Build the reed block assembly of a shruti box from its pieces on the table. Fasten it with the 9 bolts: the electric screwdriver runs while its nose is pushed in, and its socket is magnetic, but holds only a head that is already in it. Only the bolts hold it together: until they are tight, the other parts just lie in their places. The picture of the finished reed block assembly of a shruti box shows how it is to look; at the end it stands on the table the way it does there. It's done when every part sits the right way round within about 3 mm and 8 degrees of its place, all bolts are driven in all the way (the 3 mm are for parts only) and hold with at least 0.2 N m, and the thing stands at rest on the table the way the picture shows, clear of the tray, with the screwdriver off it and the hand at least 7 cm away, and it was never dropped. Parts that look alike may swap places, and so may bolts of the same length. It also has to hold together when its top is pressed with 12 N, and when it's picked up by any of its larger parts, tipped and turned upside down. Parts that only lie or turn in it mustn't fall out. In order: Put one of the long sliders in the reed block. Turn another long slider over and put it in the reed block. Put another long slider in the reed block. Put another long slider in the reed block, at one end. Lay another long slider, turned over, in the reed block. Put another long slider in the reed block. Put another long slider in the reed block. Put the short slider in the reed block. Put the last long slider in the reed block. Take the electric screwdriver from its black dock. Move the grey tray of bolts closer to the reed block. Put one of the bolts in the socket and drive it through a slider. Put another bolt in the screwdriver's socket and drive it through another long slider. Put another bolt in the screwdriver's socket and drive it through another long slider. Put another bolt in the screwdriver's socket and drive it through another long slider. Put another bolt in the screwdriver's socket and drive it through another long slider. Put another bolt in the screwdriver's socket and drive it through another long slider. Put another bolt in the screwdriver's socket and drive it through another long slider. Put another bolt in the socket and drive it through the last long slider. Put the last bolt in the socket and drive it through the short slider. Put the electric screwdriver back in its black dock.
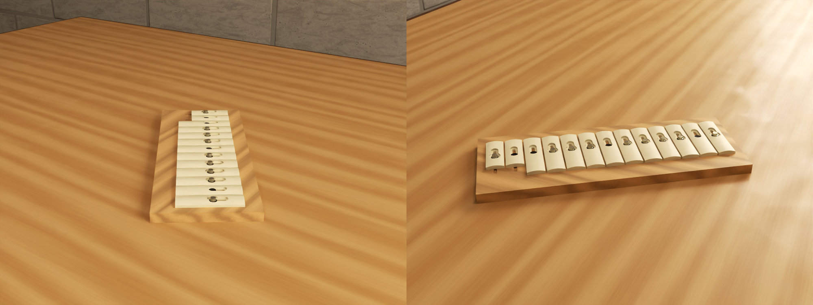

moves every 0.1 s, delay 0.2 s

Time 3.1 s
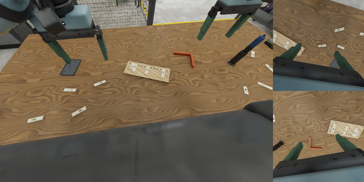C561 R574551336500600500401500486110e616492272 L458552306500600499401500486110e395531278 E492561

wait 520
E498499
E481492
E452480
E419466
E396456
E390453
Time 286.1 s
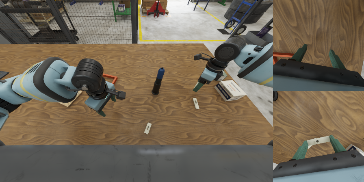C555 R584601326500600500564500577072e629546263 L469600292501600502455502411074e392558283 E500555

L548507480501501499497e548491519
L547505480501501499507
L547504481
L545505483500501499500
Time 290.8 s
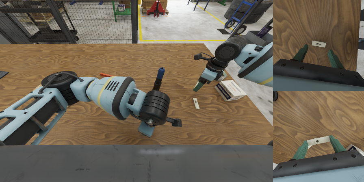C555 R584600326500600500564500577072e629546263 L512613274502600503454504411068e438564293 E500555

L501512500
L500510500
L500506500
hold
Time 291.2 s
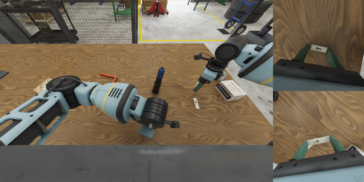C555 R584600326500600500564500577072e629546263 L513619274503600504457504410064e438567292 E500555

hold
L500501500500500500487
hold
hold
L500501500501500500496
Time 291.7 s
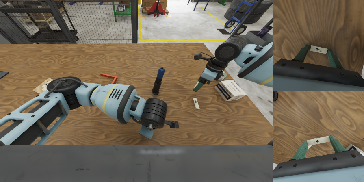C555 R584600326500600500564500577072e629546263 L513620274502600503457504410059e438568292 E500555

hold
hold
hold
hold
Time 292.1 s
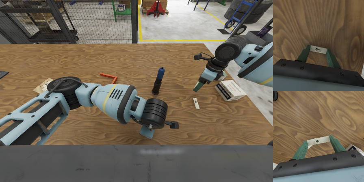C555 R584600326500600500564500577072e629546263 L513620274502600503457504410053e438568292 E500555

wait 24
R499500499500499500500 L500500500
R492498490500490500500 L498491501
R482496479500479500500 L494478502
R475494470500470500500 L481474504
R471494465500464500500e503496496 L466478506499500500500
R467494465499462500500 L455482508
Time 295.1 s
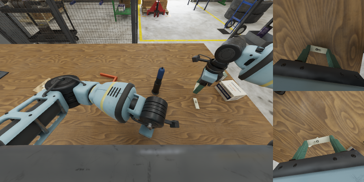C555 R581600321500600500550500586072e630545262 L512615275502600504457505410053e437565293 E500555

R464493467499461500500 L451484509499500501500
R461493470499459500500 L449486509
R459494472500459500500e485498519 L449487509499499501500
R455495475500460500500 L448488508
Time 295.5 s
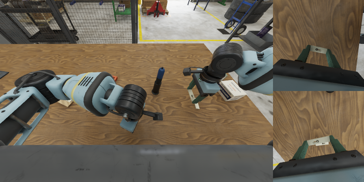C555 R567597306500600500495500600072e630545262 L494607278503600503457504410053e418560293 E500555

R452496479499460500500 L447489507499500501500
R450499484499460500500 L448491508
R448502489500461500500e459502534 L449493511499500501500
R448504493500461500500 L448497511499500501500
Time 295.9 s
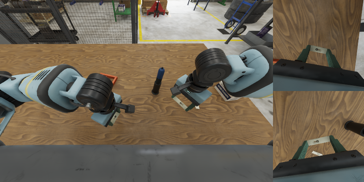C555 R544595295501600500431500573072e616545277 L468601282502600502457503410053e388554281 E500555

R449504496500462501500 L448501509
R448505500500460501500 L448503509499500500500
R449505506500460500500e451499522 L451502510499500500500
R450507511500460500500 L459502508
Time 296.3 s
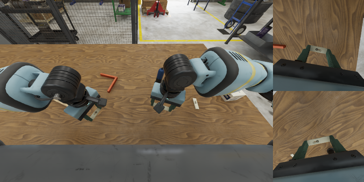C555 R521597292500600500402500520072e595548290 L445601287501600501457501410053e368551262 E500555

R450508515500459501500 L468502506
R453511519500459501500 L482501504500500501500
R456513522501459501500 L493500502
R461514526501462501500
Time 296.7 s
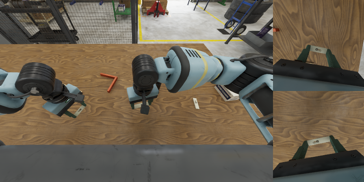C555 R502599297500600500406500467072e579547296 L430601290502600500457501410053e362548252 E500555

R465513529501463501500e464500501
R471511526500468501500
R478509521501476500500
R488506513501487500500
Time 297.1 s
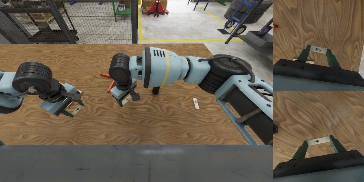C555 R484605307500600500441500419072e560549297 L428601290501600500457500410053e361548251 E500555

hold
R501500501500499501500
hold
hold
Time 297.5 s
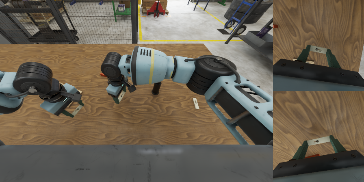C555 R478608313500600500461500408072e553549297 L428602290501600500457500410053e361548251 E500555

hold
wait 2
B500502500
B501505500
B501508500
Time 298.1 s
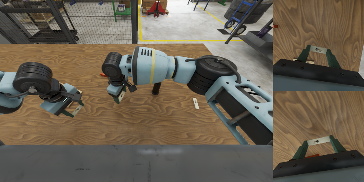C555 R478608314499600500462500408072e553550297 L428601290501600500457500410053e361548251 E500555

B501512500
B502515500
B503518500
L500500500 B503521500
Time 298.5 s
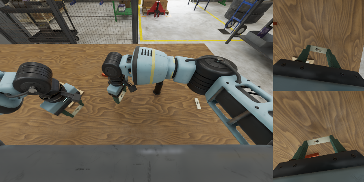C555 R478608314499600500462500408072e553550297 L428601290501600500457500410053e361548251 E500555

B503525500
B503527500
B504530500
B504531500
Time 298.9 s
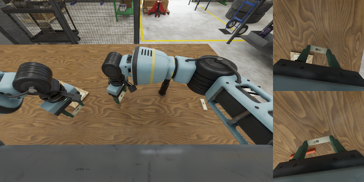C555 R478608314499600500462500408072e552550297 L428601290501600500457500410053e359548251 E500555

B505533500
B505535500
B505536500
B505537500
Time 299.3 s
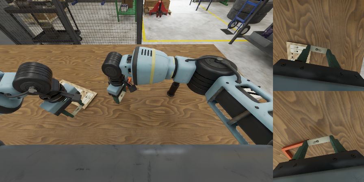C555 R478608314499600500462500408072e553550297 L428601290501600500457500410053e361548251 E500555

B505538501
B505538501
B505538500
B505538500
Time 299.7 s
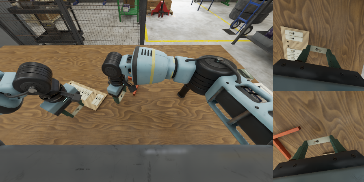C555 R478608314499600500462500408072e553550297 L428601290501600500457500410053e361548251 E500555

B504537500
B504536500
B505534500
B505532500
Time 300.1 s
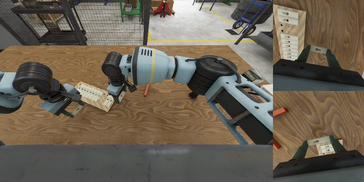C555 R478608313499600500462500408072e553550297 L428601290501600500457500410053e361548251 E500555

B504531500
B503529500
B503526500
B503523500
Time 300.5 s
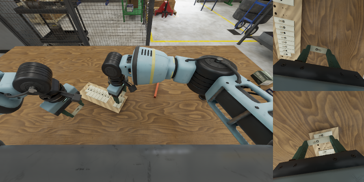C555 R478608313499600500462500408072e552550297 L428601290501600500457500410053e360548251 E500555

B503520500
B503518500
B502514500
B501511500
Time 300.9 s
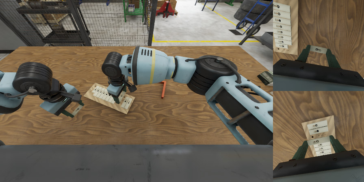C555 R478608314499600500462500408072e553550297 L428601290501600500457500410053e361548251 E500555

B501507500
B501504500
hold
hold
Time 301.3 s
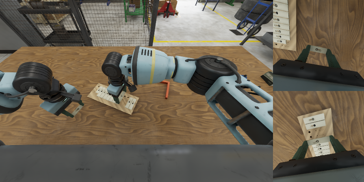C555 R478608314499600500462500408072e554550297 L428601290501600500457500410053e361548251 E500555

hold
hold
hold
hold
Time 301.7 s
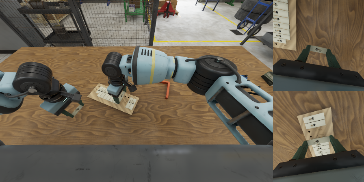C555 R478608314499600500462500408072e554550297 L428601290501600500457500410053e361548251 E500555

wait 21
R501505500
R502513500
R502518499500501500500
R502518499
R501515499
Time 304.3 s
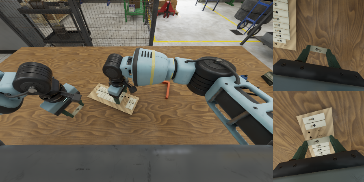C555 R478612313499600500462500408072e554552296 L428601290501600500457500410053e361548251 E500555

R500509499500500499500
R500505499
R500504500
hold
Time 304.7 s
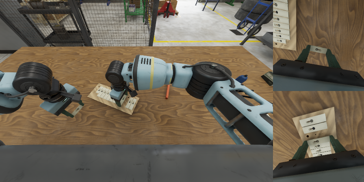C555 R479617313500600500461500408072e554555296 L428601290501600500457500410053e361548251 E500555

R499501500
R498501501
R498502501
hold
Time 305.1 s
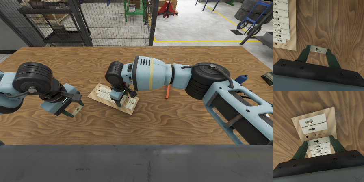C555 R478618313500600500461500408072e553555296 L428601290501600500457500410053e361548251 E500555

R499500500
R500500500
R501500499
R501500500
R501500502
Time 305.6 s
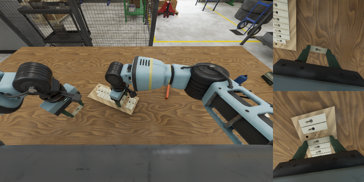C555 R479618313500600500461500408072e553555296 L428601290501600500457500410053e361548251 E500555

hold
hold
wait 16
R500500500500500500514
R500500500500500500510
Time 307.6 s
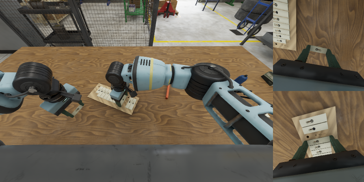C555 R479618313500600500461500408072e553555296 L428601290501600500457500410053e361548251 E500555

hold
hold
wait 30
R503491499 L501499506500487500500
R506479497 L502499515500470500500
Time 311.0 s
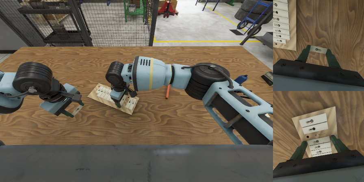C555 R479618313500600500461500408082e553555296 L428601290501600500457500410053e361548251 E500555

R517476489500499500500e521485504 L503499521500459500500
R531481478500498500500 L503500522500455500500
R540485472500498500500 L504499522501454500500
R544487471499498500500 L504499523501454500500e509501514
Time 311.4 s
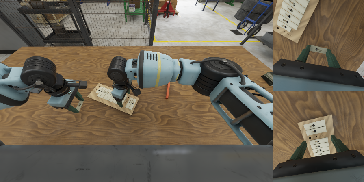C555 R484610310500600500462500408082e558551297 L429601297501600500504500400053e364549254 E500555

R545490471499498500500 L504501523500454500500
R545491470499498500504 L504503523500453500500
R545492472499497499500e544494488 L504504522500453500500
R546493476499497499500 L504504522501454500500
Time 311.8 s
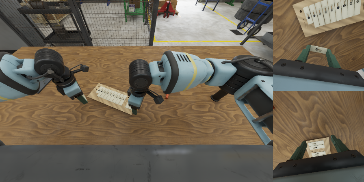C555 R503604297499600501465500406082e578549295 L431601307501600500568499427053e367550261 E500555

R547494479499498500500 L504504523501454500500
R549495481498498500500 L504505522500453500500
R551495483499497499500 L504505522500453500500
R552496485499497499500e550492465 L504507522500454501500e512503513
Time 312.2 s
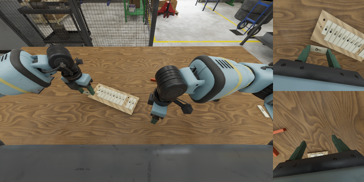C555 R524602287499600500468500405086e599547289 L433603318501600501600499490053e373553267 E500555

R552497488499498500503 L504508521500453501500
R552498492499498500500 L504507521501453500500
R552500495499497499496 L503508520501455500500
R553502496 L502510518500456500500
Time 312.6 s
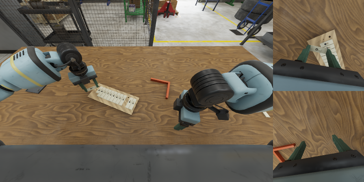C555 R547599281499600499472499404089e621544273 L434606327500600500581500558053e378555273 E500555

R552503496500498500500 L502514512500469500500
R553503496500497500500 L502518507
R553502496 L501515503
R552501496500498499500
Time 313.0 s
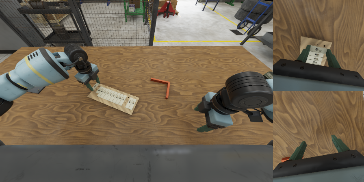C555 R570600279499600498476498403085e638543248 L435612334500600500540500592053e383559276 E500555

R551500498500497499500
R550499499499497500505 L500500500500499500500
R550500498499498500500
R552501498500498499500e500497464
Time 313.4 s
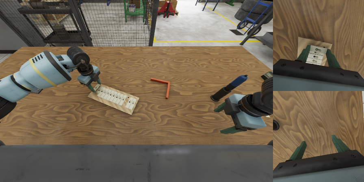C555 R593601278499600498479498402085e645540224 L435614335500600500540500592053e384560276 E500555

R553501499500498499497 Le499497501
R553500502500498500500e499499479
R552501506500497500500
R550503508
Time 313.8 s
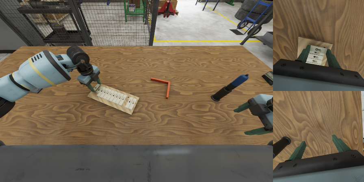C555 R616600277499600497483497402087e645537208 L435614334500600500539500592053e384560276 E500555

R549503512500498499500
R550502516500497499500
R550503520500497499504
R548505523500498499500
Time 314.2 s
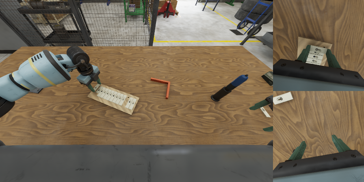C555 R639601281499600497486497401087e645537206 L435614334500600500539500592053e384559276 E500555

R546505523500498499497
R547504523500497499500
R547504522
R545506520500498500500e496504537
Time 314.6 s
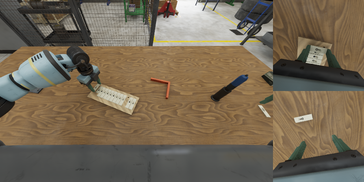C555 R660603290499600496490496401088e645538215 L435614334500600500539500592053e384559276 E500555

R533510515500498499500
R516515509
R505514504500500499504
R501506501
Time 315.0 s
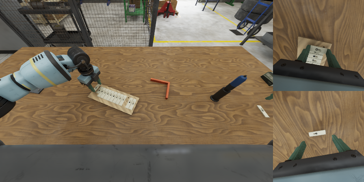C555 R677608298500600496493496400088e644542230 L435615335500600500539500592053e384560276 E500555

R500501501500500499497
hold
hold
hold
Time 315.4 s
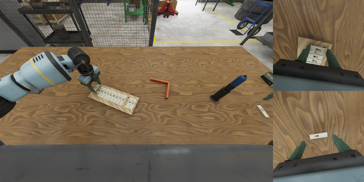C555 R678610298500600496493496400089e643543232 L435615335500600500539500592053e384560276 E500555

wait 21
L499502500
L496506499
L495508499
L497507500
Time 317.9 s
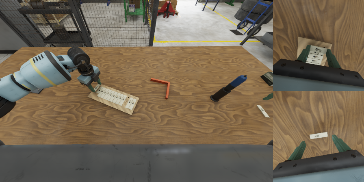C555 R678610298500600496493496400089e643543232 L435615335500600500539500592053e384560276 E500555

L499505500
L500504500
hold
L502502500
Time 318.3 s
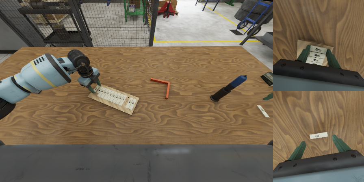C555 R678610298500600496493496400089e643543232 L434618334500600500539500592053e383561275 E500555

L503502500
hold
hold
hold
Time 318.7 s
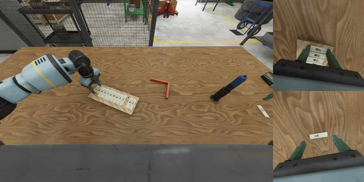C555 R678610298500600496493496400089e643543233 L434618335499600500539500592053e384561276 E500555

L499500500
L498500500
L499500501
L500501502
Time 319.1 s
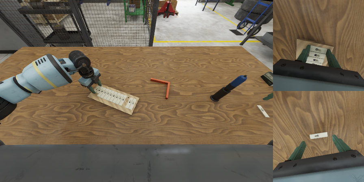C555 R678610298500600496493496400089e643543232 L434619334500600500539500592053e384561276 E500555

hold
L500501502
hold
hold
hold
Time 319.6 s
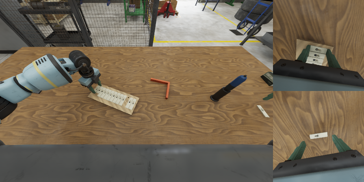C555 R678610298500600496493496400089e643543233 L434619335500600500539500592053e384561276 E500555

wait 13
L500501501501500500515
L500501501501500500510
hold
hold
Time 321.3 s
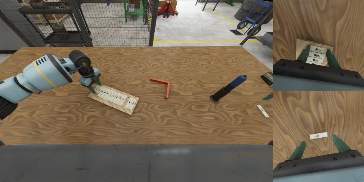C555 R678610298500600496493496400089e643543233 L434619335500600501539499592063e384561276 E500555

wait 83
R499506499500501501503
R499515498500504501500
R500520498500505500494
R500518499500504500500
